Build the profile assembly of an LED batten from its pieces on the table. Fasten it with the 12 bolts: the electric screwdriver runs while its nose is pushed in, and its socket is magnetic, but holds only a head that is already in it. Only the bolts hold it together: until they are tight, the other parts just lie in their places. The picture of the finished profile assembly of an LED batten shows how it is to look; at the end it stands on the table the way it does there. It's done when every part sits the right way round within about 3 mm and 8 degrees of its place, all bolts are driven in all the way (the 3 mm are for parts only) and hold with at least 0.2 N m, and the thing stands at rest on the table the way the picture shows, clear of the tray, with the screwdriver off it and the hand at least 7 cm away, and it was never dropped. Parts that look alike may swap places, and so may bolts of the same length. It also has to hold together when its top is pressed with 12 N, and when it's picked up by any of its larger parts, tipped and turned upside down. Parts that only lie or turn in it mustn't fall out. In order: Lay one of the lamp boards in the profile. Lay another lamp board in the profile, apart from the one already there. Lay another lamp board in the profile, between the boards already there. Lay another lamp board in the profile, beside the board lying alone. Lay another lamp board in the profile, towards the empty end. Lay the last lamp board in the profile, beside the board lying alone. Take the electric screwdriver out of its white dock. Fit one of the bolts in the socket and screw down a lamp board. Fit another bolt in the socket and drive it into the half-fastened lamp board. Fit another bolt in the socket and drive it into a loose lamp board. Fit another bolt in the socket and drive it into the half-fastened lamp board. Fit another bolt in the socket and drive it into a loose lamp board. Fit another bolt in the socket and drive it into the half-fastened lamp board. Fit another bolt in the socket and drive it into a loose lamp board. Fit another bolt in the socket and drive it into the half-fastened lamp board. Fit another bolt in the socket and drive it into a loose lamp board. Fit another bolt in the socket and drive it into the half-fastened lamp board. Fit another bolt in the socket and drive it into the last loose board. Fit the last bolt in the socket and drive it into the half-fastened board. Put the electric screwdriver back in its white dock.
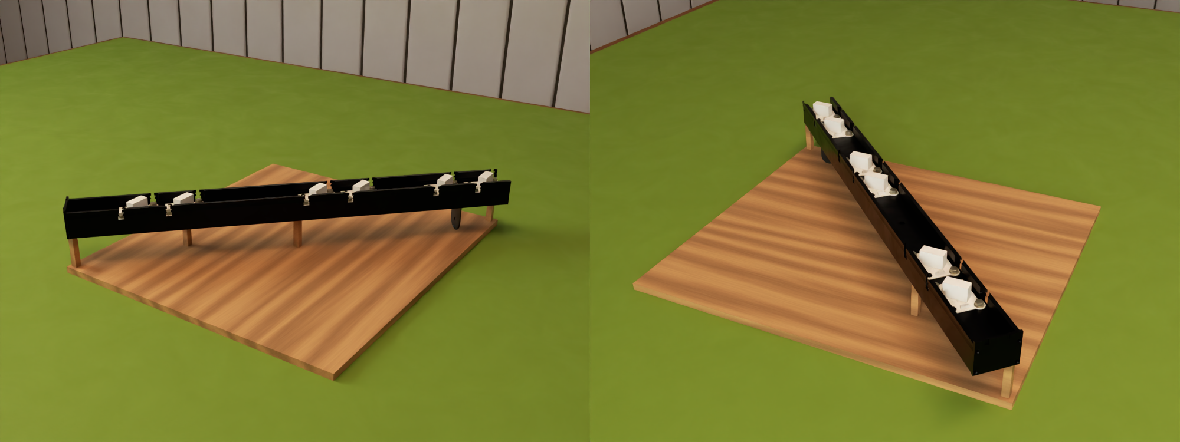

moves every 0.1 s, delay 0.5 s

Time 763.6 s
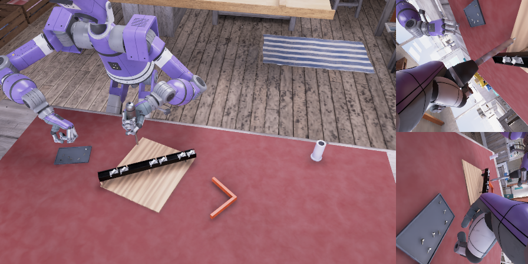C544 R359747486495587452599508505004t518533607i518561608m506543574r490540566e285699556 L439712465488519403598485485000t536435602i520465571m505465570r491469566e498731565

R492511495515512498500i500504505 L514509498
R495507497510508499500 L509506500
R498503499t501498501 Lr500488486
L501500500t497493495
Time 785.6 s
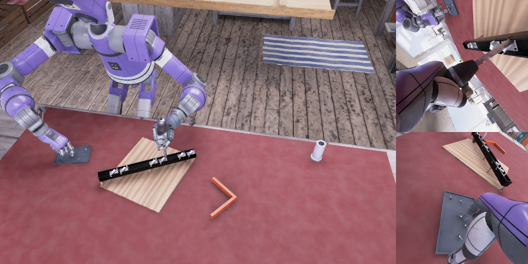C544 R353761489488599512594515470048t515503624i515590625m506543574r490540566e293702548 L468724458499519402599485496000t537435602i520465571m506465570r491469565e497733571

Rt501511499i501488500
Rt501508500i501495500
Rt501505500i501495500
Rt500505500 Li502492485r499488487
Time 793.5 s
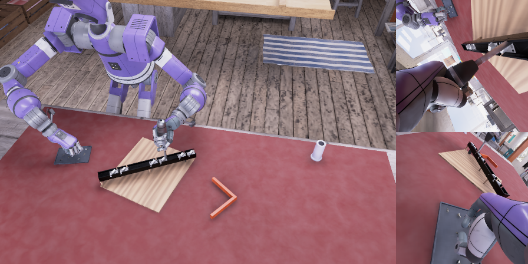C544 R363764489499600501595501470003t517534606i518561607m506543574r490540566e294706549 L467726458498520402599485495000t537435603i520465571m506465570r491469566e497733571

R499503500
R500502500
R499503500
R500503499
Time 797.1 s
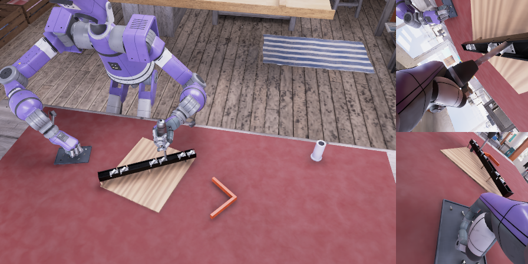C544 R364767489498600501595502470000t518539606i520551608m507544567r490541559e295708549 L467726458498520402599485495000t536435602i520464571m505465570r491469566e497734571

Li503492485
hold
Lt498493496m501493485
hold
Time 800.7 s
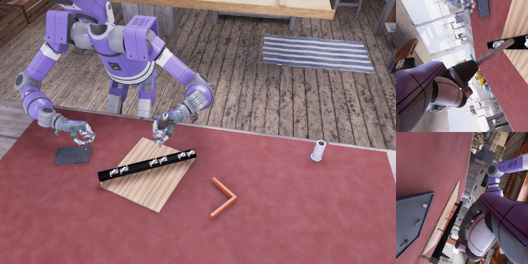C544 R384749488553526419584500555000t518539606i520551608m507545564r490542557e295730571 L464711453482533407598507483000t536434601i519464571m506465570r491469565e502725558

L449498511497508497500m500493485
L449497511497508497500
L448498512496508497500
L448498512496507497500
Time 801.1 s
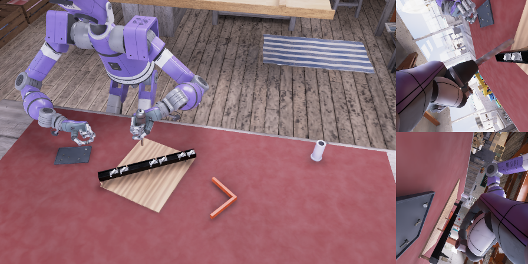C544 R384749488553525419584500555000t518539606i519551608m507545564r490542557e295730572 L442711457475529408596500473000t537434601i520464571m506465570r491469565e500726556

L448497511497507497500
L449498510497508499500
L453502509498508500500t497493495
L468510505501505504500
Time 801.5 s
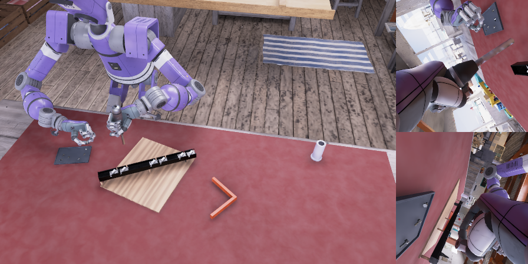C544 R384749488553525419584500555000t518539606i519551608m507545564r490542557e295730572 L419710462466525409593493463000t536435603i520464571m505465570r491469565e495727549

L484520501505503510500e485518512
L496527498507502514500
L504528496508501514500
L506525495508500512500
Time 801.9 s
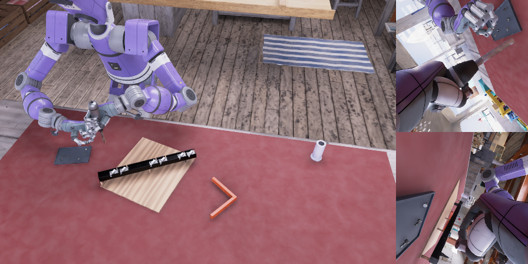C544 R384749488553525419584500555000t518539606i519551608m507545564r490542557e295730572 L396710467457520412588489454000t536435603i520464571m505465570r491469565e486731540

L505517496505500509500t498493496
Ri501496497 L502510498503500505500
hold
hold
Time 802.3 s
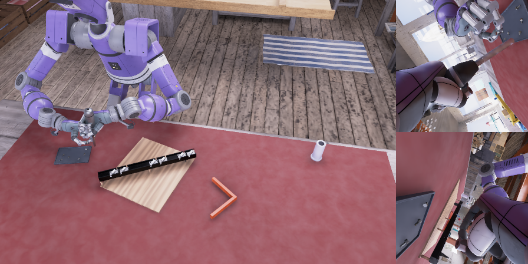C544 R384749488553525419584500555000t518539606i519551608m507545564r490542557e295730572 L389719467450518415586506450000t536435602i520464571m505465570r491469565e479737543

hold
hold
Lm501493485r498488487
Rt500502499
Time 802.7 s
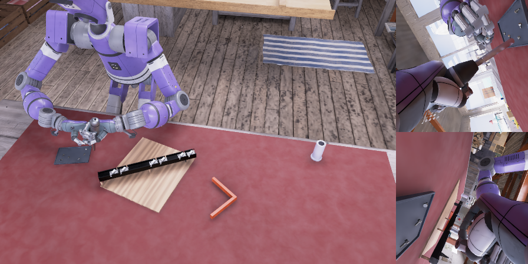C544 R384749488553525419584500555000t518539606i519551608m507545564r490542557e295730572 L391725466448517417585519451000t536435602i520464571m505465570r491469565e477742549

hold
hold
Lr499488487
hold
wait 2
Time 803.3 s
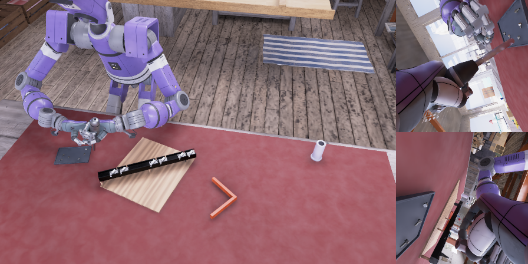C544 R384749488553525419584500555000t518539606i519551608m507545564r490542557e295730572 L391725466448518417585519451000t536435602i520464571m506465570r491469565e477742549

hold
hold
Lm500493485
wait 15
Lm501493485
hold
hold
hold
hold
Lr499488488
hold
hold
L498497501500502498500
L495494503499504496500
L490488505497507494500m500493485
L486484507495509491500r499488487
L485481509494511489500
L485480511494512489500
L485480511493513491500
L485483510494513493500
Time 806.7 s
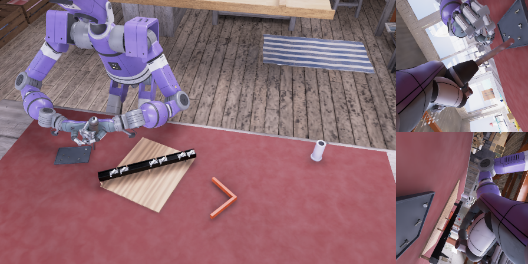C544 R384749488553525419584500555000t518539606i519551608m507545564r490542557e295730572 L390724466446518418584516448000t536435602i520464571m506465570r491469565e477741548

L485489511497515496500
L487497512502516501500
L489501512505516504500
L490502510505515504500
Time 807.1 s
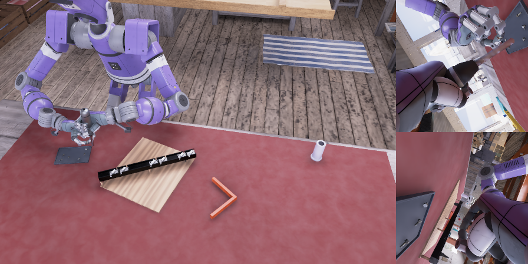C544 R384749488553525419584500555000t518539606i519551608m507545564r490542557e295730572 L383716471436519426576498435000t536435602i520464571m505465570r491469565e477735537

L492501508504511503500i503492485
L495500505503507501500
L498500503502504500500
hold
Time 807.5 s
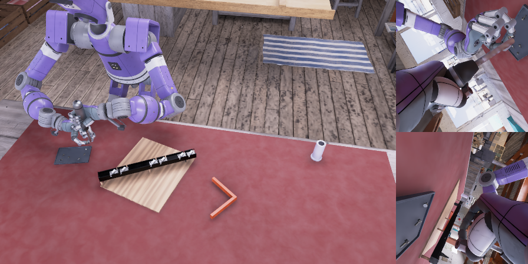C544 R384749488553525419584500555000t518539606i519551608m507545564r490542557e295730572 L376712476422518440559492420000t536435602i520464571m505465570r491469565e472732530

Li502492485
hold
Lt497494496
hold
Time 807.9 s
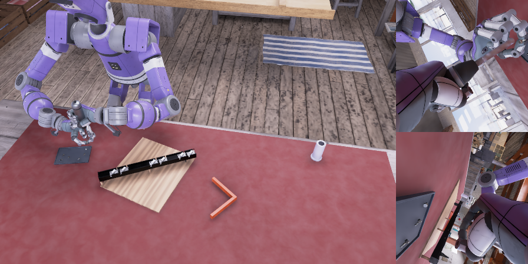C544 R384749488553525419584500555000t518539606i519551608m507545564r490542557e295730572 L372713480412517456545499411000t537435602i520464571m505465570r491469565e467733528

Lm501493485
hold
hold
hold
Lr499488486
hold
hold
hold
Lm500493485
Li501492485
Lr499488487
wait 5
Li502492485
L499500500498501498500
L497501500494503497500
L497502501494504497500
L497503501497503497500
L497503501499501498500
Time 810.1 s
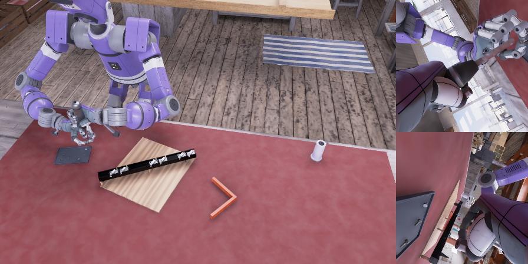C544 R384749488553525419584500555000t518539606i519551608m507545564r490542557e295730572 L372713480411517457544500410000t536435601i519464571m505465570r491469565e467733528

hold
L499501501
L499501501
L499501501
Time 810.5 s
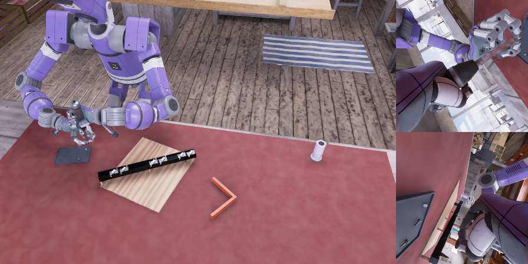C544 R384749488553525419584500555000t518539606i519551608m507545564r490542557e295730572 L371714481410516459540493409000t536435601i520464571m505465570r491469565e466732527

R500499500 L499500501r498488487
L499500501
L499500501
L499501500
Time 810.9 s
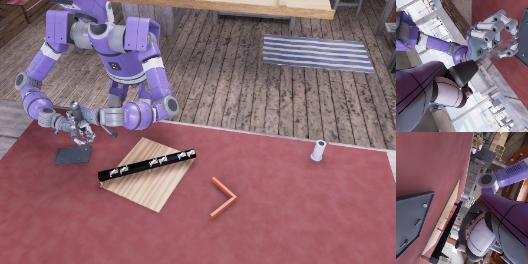C544 R384749488553525419584500555000t518539606i519551608m507545564r490542557e295730572 L370715481410517460539491409000t536435601i520464571m505465570r491469565e465732527

Lm501493485r499488487
L500500499
L501500500
L502500501t498493497
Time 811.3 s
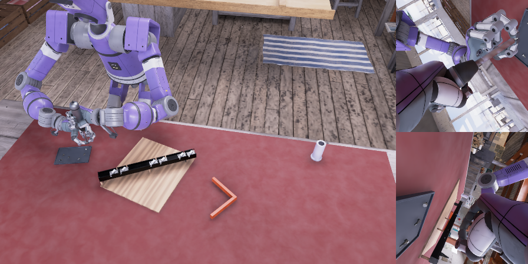C544 R384749488553526419584500555000t518539606i519551608m507545564r490542557e295730572 L370715481410517460540491409000t536435601i520464571m505465570r491469565e465732527

L502500501
L501500502
L499500502
L498500501
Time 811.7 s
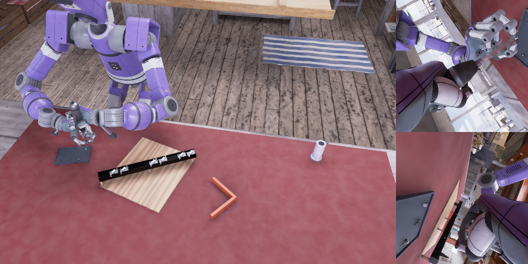C544 R384749488553525419584500555000t518538606i519551608m507545564r490542557e295730572 L369716481410517460539491409000t536435601i520464571m506465570r491469565e465732527

Rt499502500 L498500499
Lt497493495
Rt499503499 L501501499
L501500500
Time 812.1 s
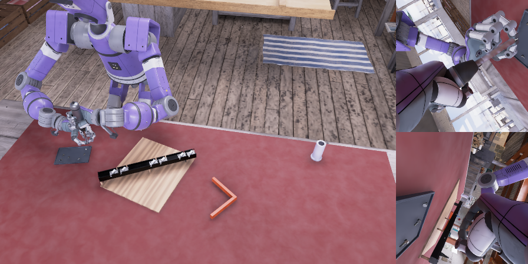C544 R384749488553525419584500555000t518538606i519551608m507545564r490542557e295730572 L370716482410517460539491409000t536435603i520464571m506465570r491469565e465732527

hold
L500498500m500493485
L501496500
L501494501
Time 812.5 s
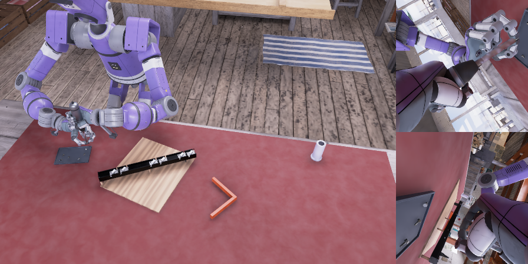C544 R384749488553525419584500555000t518538606i519551608m507545564r490542557e295730572 L369716481410517460539491409000t536435603i520464571m506465570r491469565e465732527

L500493501
L500493500i503492485
R500501500 L501493500
L501494500t498493496
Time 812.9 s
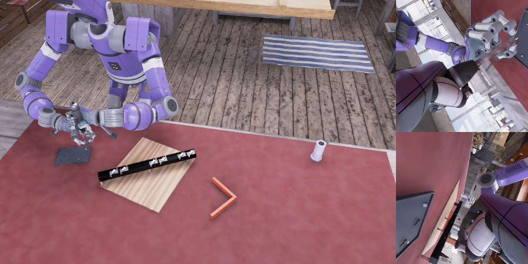C544 R384749488553525419584500555000t518538607i519551608m507545564r490542557e295730572 L369716481410517460539491409000t536435602i520464571m506465570r491469565e465732527

Lr499488488
Li502492485
L500499500
hold
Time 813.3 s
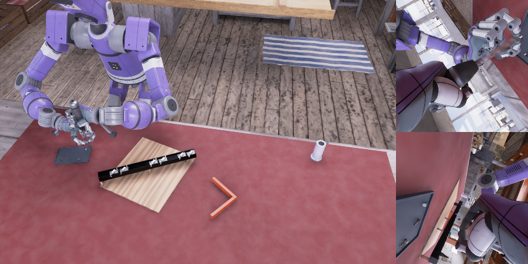C544 R384748488553525419584500555000t517538607i519551607m507545564r490542557e295730572 L370713481410517460540491409000t536435602i520464571m505465570r491469565e465732526

hold
L501500502m501493485
L502501505
L503502506
L502502505r499488487
hold
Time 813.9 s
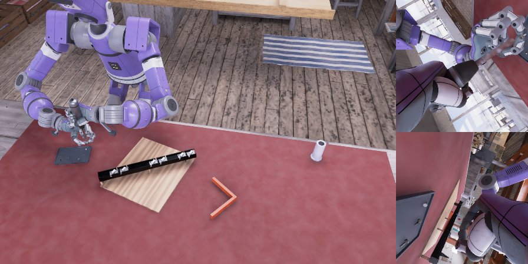C544 R384749488553525419584500555000t517538607i519551607m507545564r490542557e295730572 L370712481410517460540491409000t537435602i520464571m505465570r491469565e465731526

hold
Lt498493495
hold
hold
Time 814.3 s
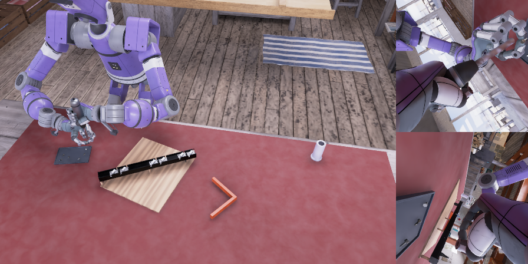C544 R384749488553525419584500555000t517538607i519551607m507545564r490542557e295730572 L371713483410517459540491409000t537435602i520464571m506465570r491469565e466732527

Lm500493485
hold
hold
hold
Lt497494497
hold
Li501492485
Ri501497498
hold
hold
Rt500504498i500496498 Li502492485
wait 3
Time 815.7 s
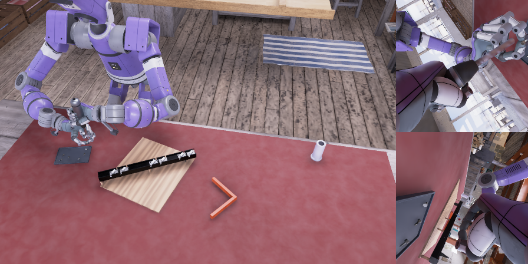C544 R384749488553525419584500555000t517538607i520551607m507545564r490542557e295730572 L371713483410517460540491409000t536435602i519464571m505465570r491469565e466732527

hold
hold
hold
hold
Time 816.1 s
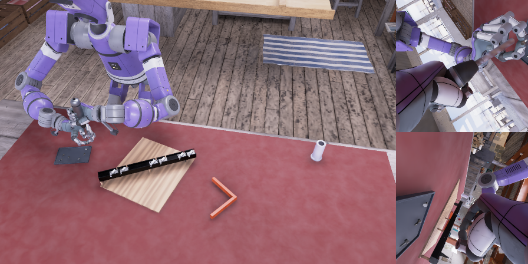C544 R384749488553525419584500555000t517538607i519551608m507545564r490542557e295730572 L371713483410517460540491409000t536435602i520464571m505465570r491469565e466732527

hold
L501500497501499499500
L500501493503499499500
L500502490504498499500m501493485
L501503489505498499500
L502503489505498499500
L501503490504498498500
L499502494
L498502498501499499500
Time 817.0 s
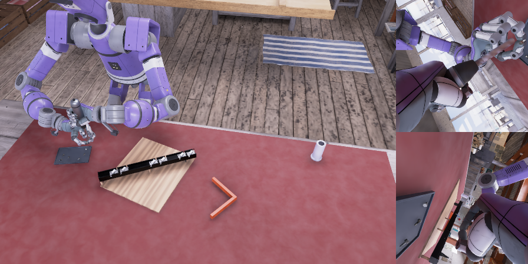C544 R384749488553525419584500555000t517538607i519551608m507545564r490542557e295730572 L371713482410518459540493409000t536435602i520464571m505465570r491469565e466732527

L498502500
Ri501497498 L498502501r499489486
hold
L499500501
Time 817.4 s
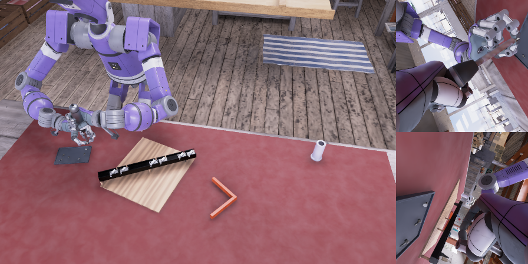C544 R384749488553525419584500555000t517538607i519551608m507545564r490542557e295730572 L371715477412521458543498410000t536435602i520464571m506465570r491469565e464731526

L498500501m500493485
L498501501
hold
Rt501504497 L499500501
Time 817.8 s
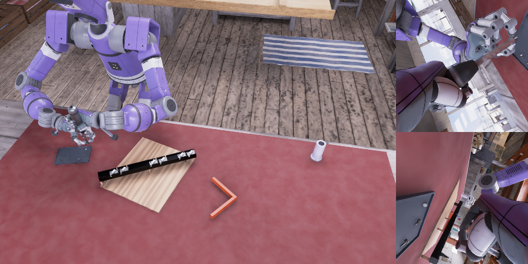C544 R384749488553525419584500555000t517538607i519551608m507545564r490542557e295730572 L370716477412522457544499410000t536435602i520464571m506465570r491469565e464732526

L499500501
R500499500 L499500500
L501500499
Rt500504498 L502500500r498488487
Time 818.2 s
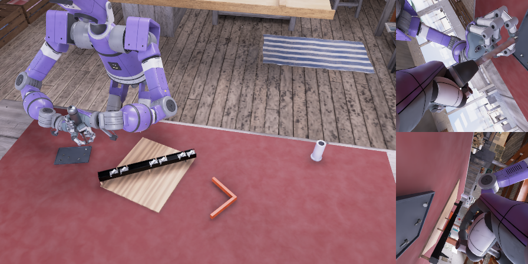C544 R384749488553525419584500555000t517538607i520551608m507545564r490542557e295730572 L369717477412522457544499410000t536435602i520464571m505465570r491469565e463732526

L502501501
L502501502
L500500502i503492485r499488487
Ri500496498 L499500502
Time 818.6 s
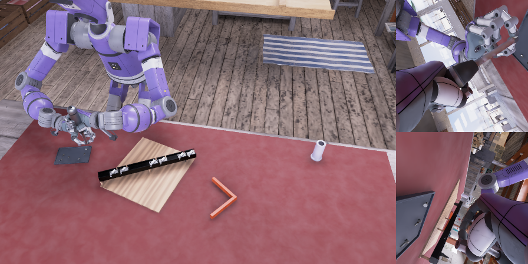C544 R384749488553526419584500555000t518538606i520551608m507545564r490542557e295730572 L369717477412522457544499410000t536435602i520464571m505465570r491469565e463732526

L498500501
L498501499m501493485
Le501499498
Li502492485
